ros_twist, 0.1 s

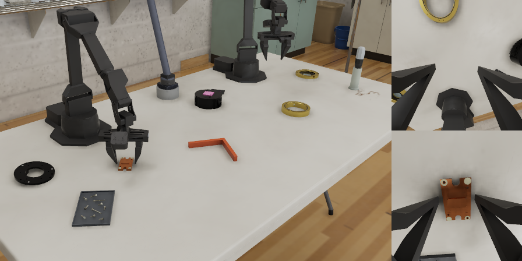R 350 -484 14, 1 -1 -100, 68 73 0, 56. L 329 308 193, -2 0 -100, -53 -85 1, 66. Camera 1310 -1138 703, -63 63 -45, 70 71 2

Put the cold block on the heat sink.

right_twist: {linear: {x: 0.000, y: 0.000, z: 0.000}, angular: {x: 0.00, y: 0.00, z: 0.00}}
right_gripper: {position: 0.052}
left_twist: {linear: {x: 0.000, y: 0.000, z: 0.000}, angular: {x: 0.00, y: 0.00, z: 0.00}}
left_gripper: {position: 0.066}
